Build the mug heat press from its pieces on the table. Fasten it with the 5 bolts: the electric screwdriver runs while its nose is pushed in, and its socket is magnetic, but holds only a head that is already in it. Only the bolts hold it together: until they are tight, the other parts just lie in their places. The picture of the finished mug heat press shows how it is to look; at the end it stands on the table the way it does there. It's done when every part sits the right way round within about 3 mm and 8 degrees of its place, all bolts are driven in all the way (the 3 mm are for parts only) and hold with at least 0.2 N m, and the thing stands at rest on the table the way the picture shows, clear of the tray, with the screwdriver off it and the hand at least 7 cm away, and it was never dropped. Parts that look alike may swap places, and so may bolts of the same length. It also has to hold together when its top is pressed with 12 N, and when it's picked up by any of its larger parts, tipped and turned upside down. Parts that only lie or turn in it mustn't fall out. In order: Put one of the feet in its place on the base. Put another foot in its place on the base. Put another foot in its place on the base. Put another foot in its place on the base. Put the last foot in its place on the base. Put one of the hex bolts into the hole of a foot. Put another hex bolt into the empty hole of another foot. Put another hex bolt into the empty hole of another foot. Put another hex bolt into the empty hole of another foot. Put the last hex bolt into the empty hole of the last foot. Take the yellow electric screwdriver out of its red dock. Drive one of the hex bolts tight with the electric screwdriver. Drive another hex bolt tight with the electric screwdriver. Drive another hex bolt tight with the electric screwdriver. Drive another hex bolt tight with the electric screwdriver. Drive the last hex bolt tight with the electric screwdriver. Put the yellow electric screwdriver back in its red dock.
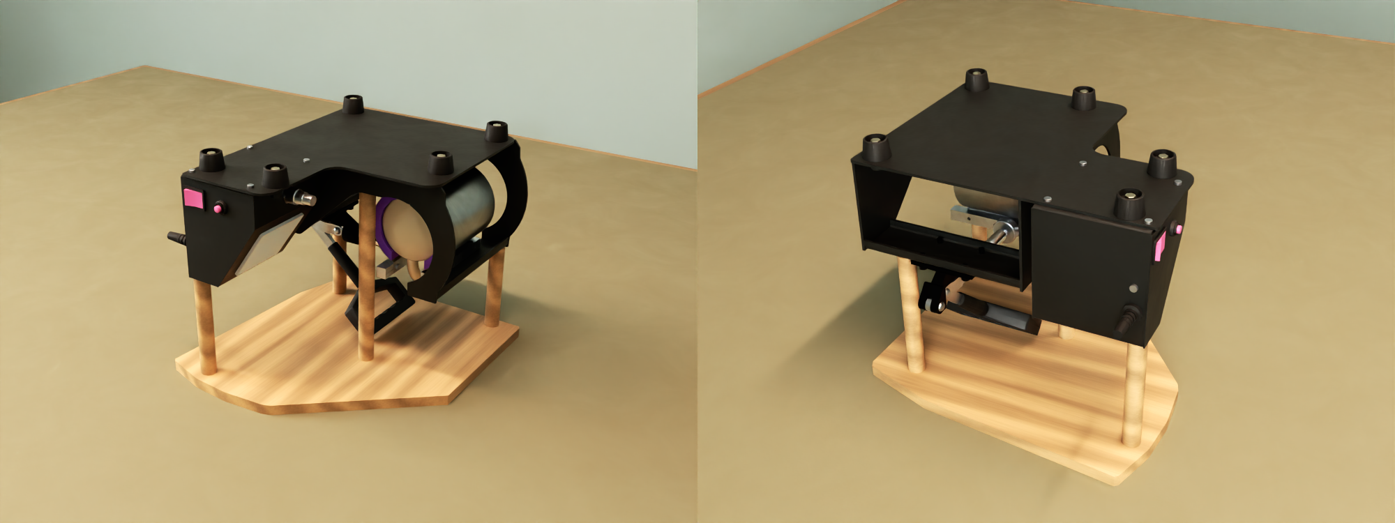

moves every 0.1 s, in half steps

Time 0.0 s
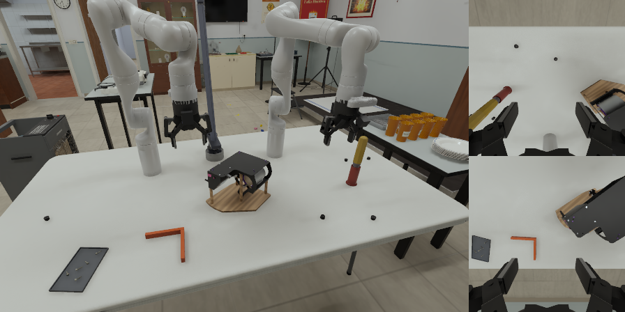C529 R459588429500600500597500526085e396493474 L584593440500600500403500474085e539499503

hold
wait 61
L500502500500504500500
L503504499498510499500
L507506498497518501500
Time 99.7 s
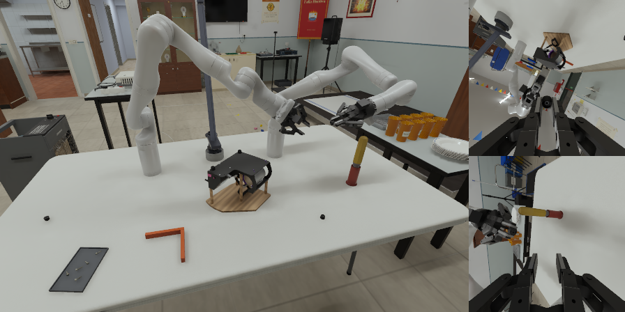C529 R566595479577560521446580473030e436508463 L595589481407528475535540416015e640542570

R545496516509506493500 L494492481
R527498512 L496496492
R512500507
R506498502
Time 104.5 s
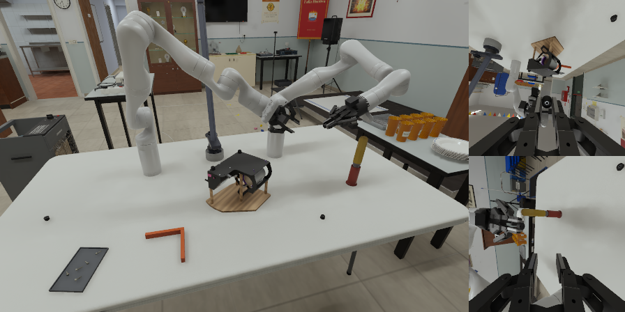C529 R551591475580557520447582478030e419506455 L585590476414546477532511406015e635534569

R397488473 L460510487479516471500
R398492471502498501500 L460510487479516471500
R400492472 L457510489479518471500
R400490472 L459510489481518472500
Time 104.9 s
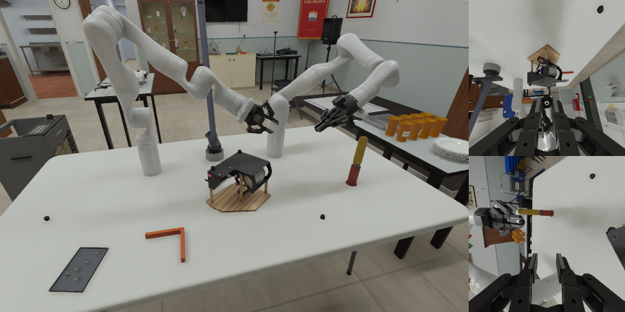C529 R529589469580557520447582478030e398503452 L577592474423560479520491402015e630527567

R399488474 L457510489482520472500
R399488474 L458512487482522472500
R399490474 L458512487482522472500
R400490472 L457510489484522473500
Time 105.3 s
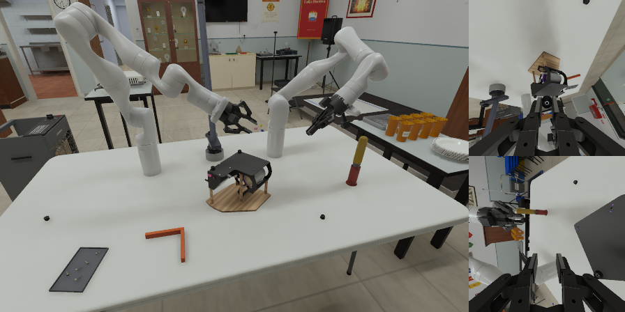C529 R508586464580557520447582478030e377501457 L568595471433572482501476403015e625520562

R400490470 L457510489484524473500
R400488472 L457512489484526473500
R400488472 L457512489486526474500
R399490474 L458512487488526474500
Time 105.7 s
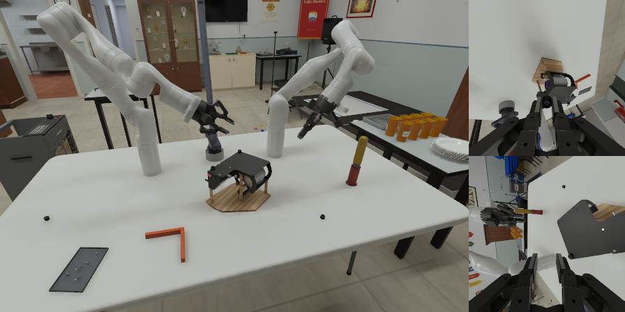C529 R486584458580557520447582478030e359500468 L559597469445582485477468408015e618513556

R399490474 L458512487488526474500
R400488476 L460512487490528475500
R403488475 L457512489490528475500
R406488472 L457514489492530476500
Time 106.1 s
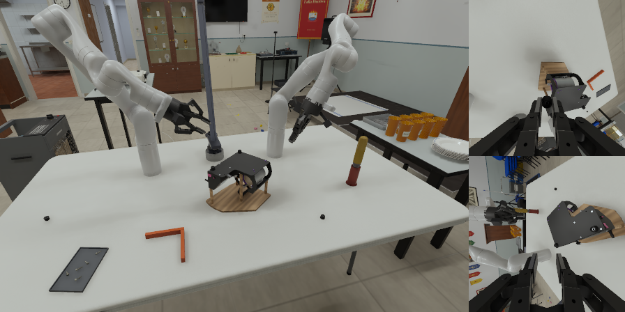C529 R465581453580557520447582478030e346501480 L550600466458590489453468418015e611507546

R414490473 L457514489492530476500
R427492478 L459514489494530475500
R447494483 L459514489496530475500
R465496490 L459514489496530477500
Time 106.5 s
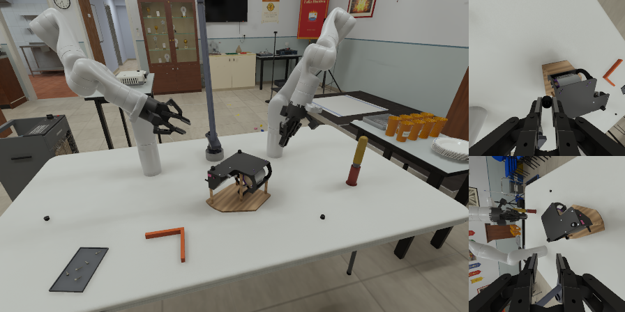C529 R450580448580557520447582478030e339503486 L541603464472596493431475432015e601502534

R482496496 L460514487497532478500
R492498497 L460514487498532476500
R498500499 L460516487500532477500
L458520491501532479500
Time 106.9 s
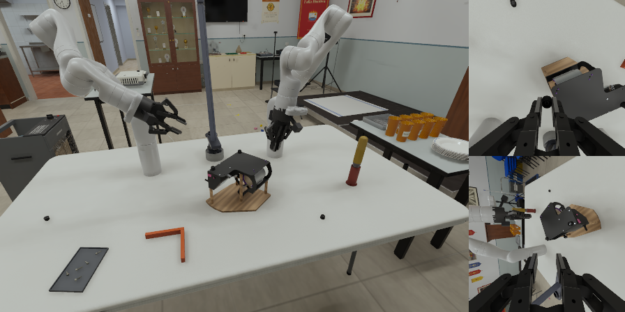C529 R448579448580557521447582478030e338503487 L532607461487599497414487451015e591501520

L461524490503530480500
L465522491502526482500
L477524494500518487500
L488524498500510494500
